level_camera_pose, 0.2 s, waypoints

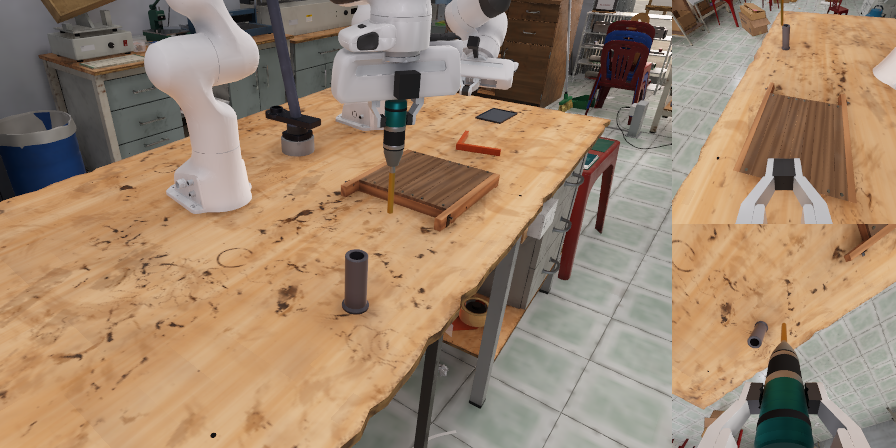R 94 248 767, 0 100 0, 97 0 24, 35. L 328 330 1245, -39 50 -78, -90 -1 45, 0. Camera 560, 0 50 87, 100 0 0
R524562442500600500597500524035 L582583561461550422410499545000

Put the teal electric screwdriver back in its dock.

R516560430500600500595500532000
